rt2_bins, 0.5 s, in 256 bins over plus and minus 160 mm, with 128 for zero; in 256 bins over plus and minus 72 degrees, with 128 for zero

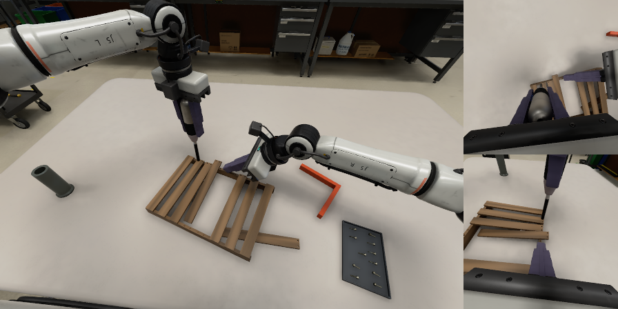R 509 59 41, 22 65 -72, 95 -31 1, 0. L 547 164 159, 3 -4 -100, -40 -92 3, 36. Base. Head 6 48. Camera 148 9 510, 67 7 -74, 11 -99 0

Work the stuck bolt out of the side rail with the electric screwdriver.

0 128 128 128 128 128 128 255 127 124 128 141 125 127 254 128 128 128 128 128
